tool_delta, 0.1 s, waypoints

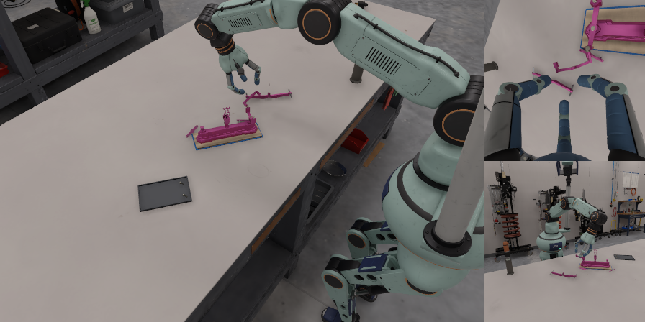R 14 703 1025, 41 90 11, -90 38 22, 49, tips 0 -33 147, 28 16 147, -28 16 147. Base. Camera 836, 0 73 69, 100 1 0

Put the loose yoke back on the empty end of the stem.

R503501497498497497506t500497500i503501500m497502500 B500500500
